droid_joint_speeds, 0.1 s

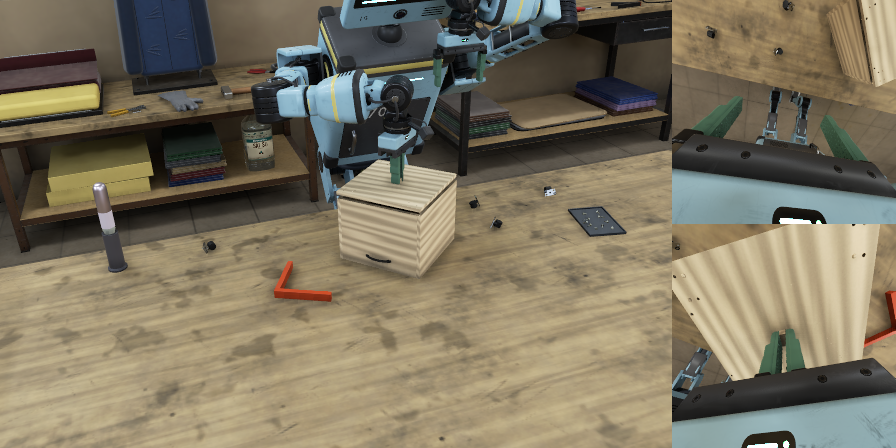R joints 129 30 -88 92 97 -96 19, 543 -140 956, 0 -1 -100, 68 -74 0, 7. L joints 151 33 -78 116 126 -102 90, 348 111 1115, 0 -1 -100, 0 -100 1, 110. Torso joints 356. Base. Camera 1914 -679 1622, -85 24 -47, 29 96 -5

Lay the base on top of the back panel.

[-0.02, 0.00, -0.01, 0.01, -0.02, 0.02, 0.00, 1.00, 0.00, 0.00, 0.00, 0.00, 0.00, 0.00, 0.00, 0.00, 0.000, 0.000, 0.000, 0.00]
